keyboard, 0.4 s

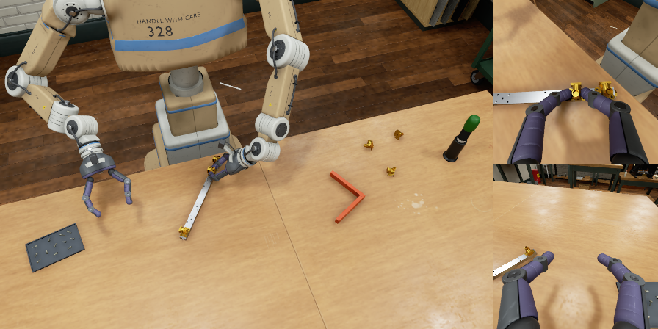R -356 990 578, 40 47 -79, -89 0 -45, 69, tips 0 -43 146, 0 43 146. L -98 1102 776, -67 72 20, 32 3 95, 11, tips 0 15 145, 0 -13 145. Base. Camera 1131, 1 81 59, 100 -1 0

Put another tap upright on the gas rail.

L> r6 w1 z4 thumb 0 5 1 index 0 -6 1
